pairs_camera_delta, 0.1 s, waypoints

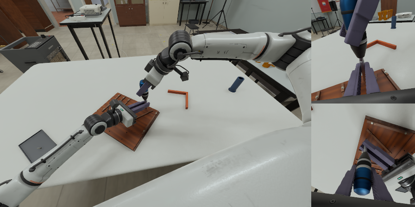R -65 -62 489, -51 38 77, -37 71 -59, 37. L -51 1 561, 65 -30 70, 72 54 -44, 11. Base. Head -20 50. Camera 495, 0 -64 -77

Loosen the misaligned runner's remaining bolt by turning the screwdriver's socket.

R: position x=+1 y=+0 z=+0 rotation rx=-0.3 ry=+0.2 rz=+0.6 grip=-10 | L: position x=+0 y=+0 z=+0 rotation rx=+0.1 ry=+0.3 rz=+0.3 grip=-11 | base forward=+0 left=+0 turn_left=+0.0 | head pan=+0.2 tilt=+0.1
